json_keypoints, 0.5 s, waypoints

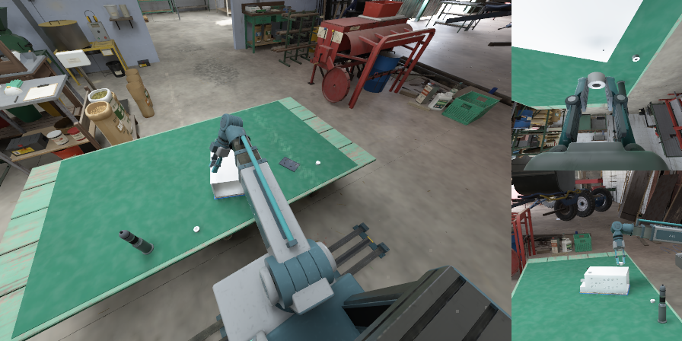R 581 56 211, 0 50 -87, -100 1 1, 25. Base. Head -28 50. Camera 23 133 806, 57 -31 -76, -47 -88 0
{"arm": {"points": [581.6, -3.2, 315.4, 603.7, 56.0, 210.9, 558.8, 56.5, 211.3]}, "base": [0.0, 0.0, 0.000], "head": [-0.493, 0.865]}

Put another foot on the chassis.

{"arm": {"points": [575.1, -20.4, 270.3, 593.9, 38.6, 165.7, 554.9, 38.8, 166.1]}, "base": [0.0, -0.2, 0.000]}
